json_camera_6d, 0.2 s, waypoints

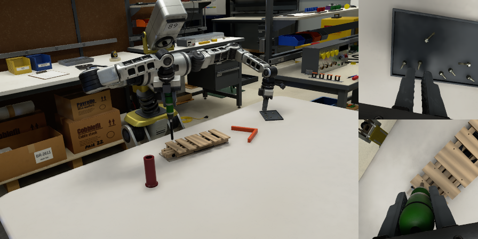R -41 -68 1420, 8 82 57, 100 -4 -8, 31. L 475 -58 1855, -6 94 35, -9 34 -94, 11. Base. Camera 1398, -7 -94 -34
{"right": {"position": [-0.041, -0.068, 1.420], "rotation": [0.039, -0.570, 0.821, 0.996, -0.043, -0.078], "gripper": 0.031}, "left": {"position": [0.475, -0.058, 1.855], "rotation": [0.994, 0.086, -0.067, -0.092, 0.341, -0.936], "gripper": 0.011}, "base": [0.000, 0.000, 0.000]}

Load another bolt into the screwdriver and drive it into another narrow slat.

{"right": {"position": [-0.039, -0.068, 1.424], "rotation": [0.046, -0.569, 0.821, 0.996, -0.042, -0.084], "gripper": 0.021}, "left": {"position": [0.475, -0.050, 1.860], "rotation": [0.993, 0.087, -0.073, -0.099, 0.341, -0.935], "gripper": 0.011}, "base": [0.000, 0.000, 0.001]}
